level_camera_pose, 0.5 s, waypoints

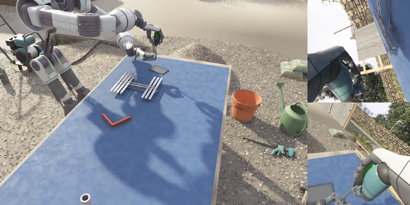R 27 680 1693, 19 98 4, 96 -20 22, 20, tips 21 37 153, 34 76 154, 9 79 154. L 35 807 1689, 100 9 -4, 2 28 96, 0, tips 24 -49 133, 28 -65 135, 9 -54 84. Base. Camera 968, 1 59 81, 100 -2 0
R507670673519598504596480522020t500500500i500500500m500500500 L509702672600509496502528596000t500500500i500500500m500500500 B500500500

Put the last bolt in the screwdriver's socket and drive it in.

R507670673519598497598481491006t502529490i498488496m499485493 Lt501496498i500502499m500500501
